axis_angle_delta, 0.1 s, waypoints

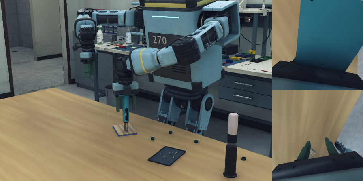R 362 -288 231, 0 1 -100, -87 -50 0, 48. L 392 16 121, 0 0 -100, -88 48 0, 65. Base. Camera 1469 1200 650, -67 -69 -27, -72 70 -1

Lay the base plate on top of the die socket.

right position: 0.2 0.0 -0.1; rotation: 0.01 0.99 -0.12 0.1
left position: -0.1 0.3 -2.0; rotation: 0.04 0.02 1.00 3.5; gripper: 5.5
base: 0.0 -0.1 0.0
